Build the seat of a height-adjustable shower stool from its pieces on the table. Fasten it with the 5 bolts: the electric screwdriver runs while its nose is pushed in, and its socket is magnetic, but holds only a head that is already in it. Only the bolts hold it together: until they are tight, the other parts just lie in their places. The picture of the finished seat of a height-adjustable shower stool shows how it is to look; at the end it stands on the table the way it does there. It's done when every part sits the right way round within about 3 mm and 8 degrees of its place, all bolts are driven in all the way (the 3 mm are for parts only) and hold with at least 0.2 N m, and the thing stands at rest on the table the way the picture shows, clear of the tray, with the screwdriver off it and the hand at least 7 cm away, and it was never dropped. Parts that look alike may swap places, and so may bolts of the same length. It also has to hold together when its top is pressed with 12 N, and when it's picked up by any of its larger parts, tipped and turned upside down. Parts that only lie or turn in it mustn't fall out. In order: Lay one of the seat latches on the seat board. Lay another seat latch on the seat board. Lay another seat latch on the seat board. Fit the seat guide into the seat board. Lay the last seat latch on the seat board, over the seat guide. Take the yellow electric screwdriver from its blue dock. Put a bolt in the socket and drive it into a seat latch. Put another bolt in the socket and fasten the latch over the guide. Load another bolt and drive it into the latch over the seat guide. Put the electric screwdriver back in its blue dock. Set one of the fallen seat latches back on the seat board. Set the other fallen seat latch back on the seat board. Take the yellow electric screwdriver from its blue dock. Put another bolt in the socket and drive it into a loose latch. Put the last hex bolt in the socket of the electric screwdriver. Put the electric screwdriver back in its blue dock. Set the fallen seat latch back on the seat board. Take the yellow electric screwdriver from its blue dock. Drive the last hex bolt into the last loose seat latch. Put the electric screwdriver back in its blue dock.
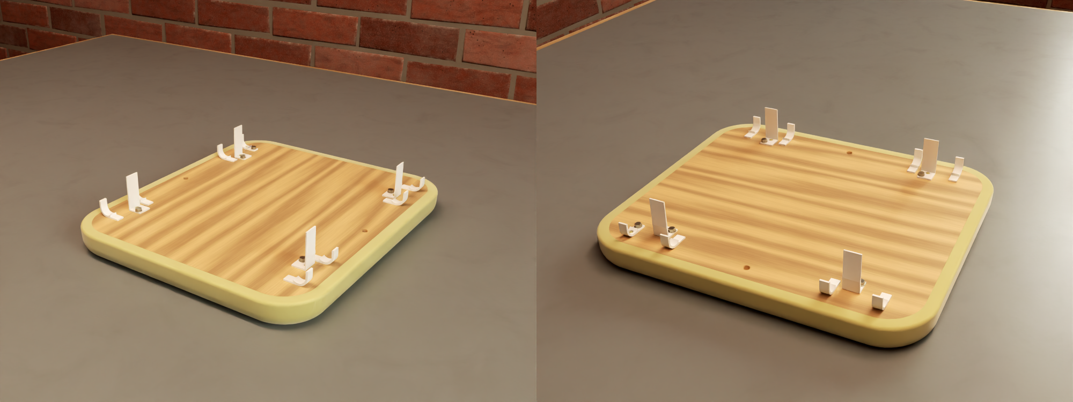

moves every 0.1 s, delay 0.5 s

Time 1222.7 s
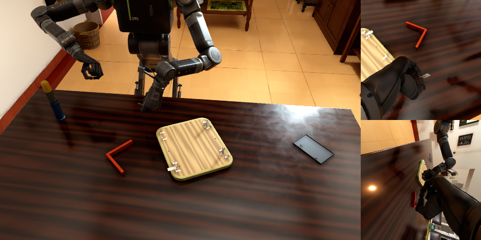C542 R395691527509575434600495508000t518535604i520556606m506543573r490540565l479539558e318648612 L454710504453578542514459590000t518461606i520449608m506455563r490457556l478458551e536681559

R521497503511487494500e515509474 L474495521505514512500
R521498503511487494500 L474495521505514512500
R521502503510489494500 L475496521505514511500
R520507502508491495500 L477497521505514511500
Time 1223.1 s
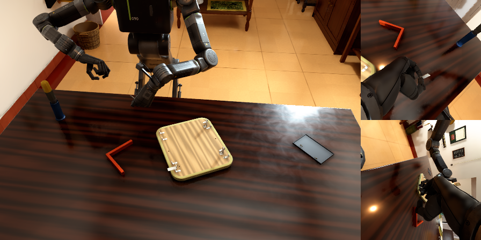C542 R405691528527583451595483525005t517533607i518561608m507543575r490540566l478539559e322654603 L443708513452566558540458581000t518461606i520449608m506455563r490457556l478458551e531683560

R517512500505494497500 L481496518504511509500
R513514498 L486496512503507507500
R508510499 L493497507501504504500
hold
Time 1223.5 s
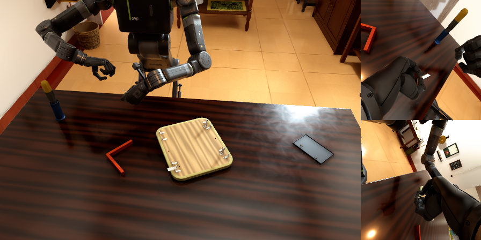C542 R414690530543586471587469538005t517533607i518561608m507543575r490540566l478539559e329658592 L432706522455553572562461568000t518461606i520449608m506455563r490457556l478458551e524686560

R501500501500500501500
hold
L501499500
hold
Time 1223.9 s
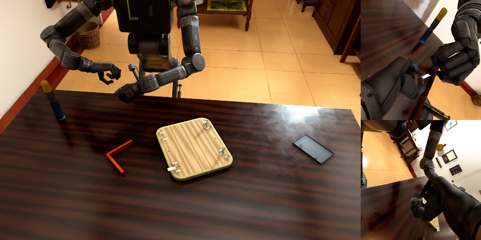C542 R420696530548585480583463542005t517533607i518561608m507543575r490540566l478539559e335663586 L425705529460544581576466556000t518461606i520449608m506455563r490457556l478458551e515688560

Lt501494498
hold
hold
hold
Li501506496
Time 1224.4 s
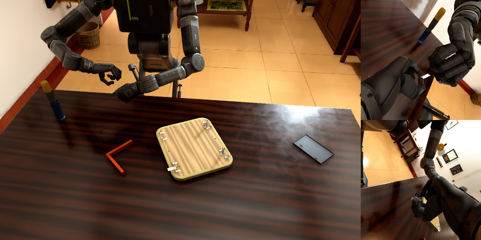C542 R420696530548586480583464542005t517533607i518561608m507543575r490540566l478539559e335664585 L425705529461544581576466555000t518461606i520449608m506455563r490457556l478458551e515688560

hold
hold
hold
hold
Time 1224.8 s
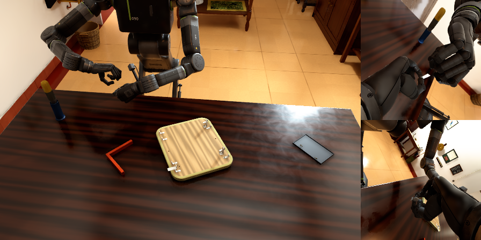C542 R420696530548586480583464542005t517533607i518561608m507543575r490540566l478539559e335664585 L425705529460544581576466555000t518461606i520449608m506455563r490457556l478458551e515688560

hold
hold
hold
Lt502495497
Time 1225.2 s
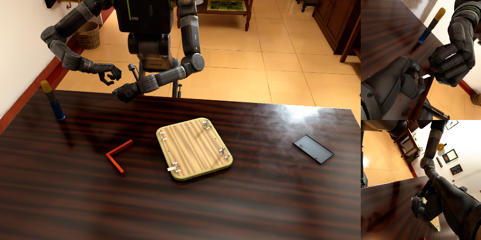C542 R420696530548586480583464542005t517533607i518561608m507543575r490540566l478539559e335664585 L425705529460544581576466555000t518461606i521449608m506455563r490457556l478458551e515688560

hold
hold
Li499506496
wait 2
Lt501494497i501505497
hold
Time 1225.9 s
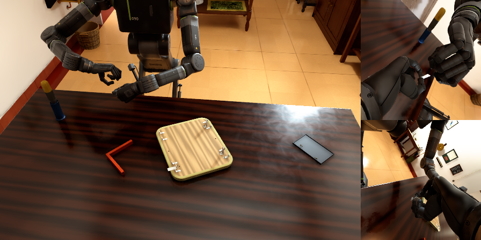C542 R420696530547586480583464542005t517533607i518561608m507543575r490540566l478539559e335664585 L425705529460544581576466555000t518461606i521449608m506455563r490457556l478458551e515688560

hold
hold
hold
hold
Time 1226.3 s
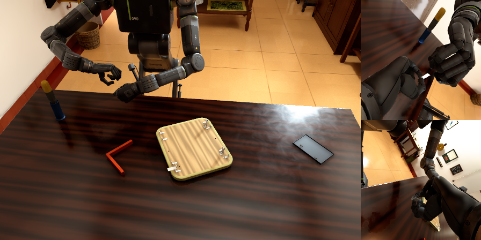C542 R420696530547586480583464542005t517533607i518561608m507543575r490540566l478539559e335664585 L425705529460544581576466555000t518461606i519449608m506455563r490457556l478458551e515688560

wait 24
R502499500500502501500
R505501499501505502500
R508504499503507504500
R509506499503507504500 Lt500494497
R508507499502506503500
R507509499
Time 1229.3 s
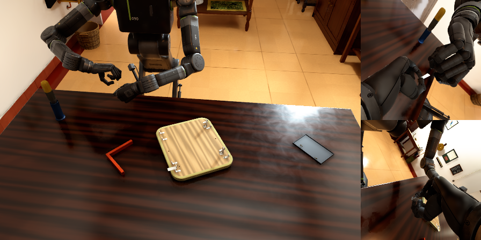C542 R420696530547586480583464542005t517533607i518561608m507543575r490540566l478539559e335664585 L425705529460544581576466555000t518461606i519449608m506455563r490457556l478458551e515688560

R505508500500501501500 Lt501494497
R503504501
hold
hold
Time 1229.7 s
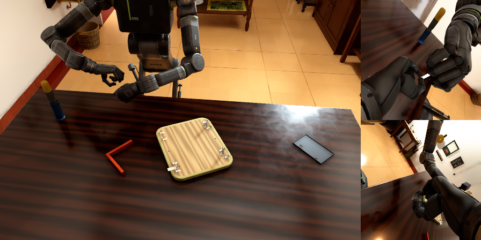C542 R423698529541588479588467533005t517533607i518561608m507543575r490540566l478539559e336664585 L425705529460544581576466555000t518461606i519449608m506455563r490457556l478458551e515688560

hold
hold
Rt500502500i500499500
Rt500505500i500495500
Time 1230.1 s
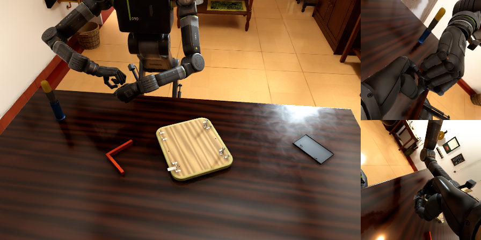C542 R424701529540589478589468531005t517533607i518561608m507543575r490540566l478539559e337665585 L425705529460544581576466555000t518461606i519449608m506455563r490457556l478458551e515688560

hold
Ri500495500
Rt500497500i501495500
Rt500496499i501495499
Rt500501498i500498498m500500499
Rt501505498i501497498m500500497r500501498l501500498
Rt501507497i501496497r500500497
